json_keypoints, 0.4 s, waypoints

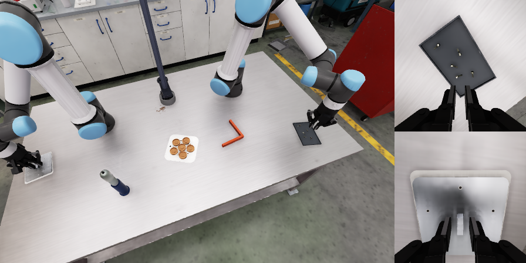R 233 -737 36, -3 -1 -100, 14 -99 0, 26. L 542 635 101, 0 0 -100, 76 66 0, 13. Camera 871 -69 829, -56 16 -81, 33 94 -4
{"right": {"points": [236.3, -736.2, 155.5, 229.6, -714.6, 35.5, 235.9, -759.7, 35.6]}, "left": {"points": [542.0, 634.8, 221.3, 554.6, 645.3, 101.3, 529.9, 623.9, 101.3]}}

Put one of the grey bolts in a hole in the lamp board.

{"right": {"points": [236.1, -735.8, 155.4, 231.3, -727.1, 35.4, 234.1, -746.9, 35.5]}, "left": {"points": [541.9, 634.8, 221.3, 554.6, 645.4, 101.4, 529.9, 624.0, 101.3]}}
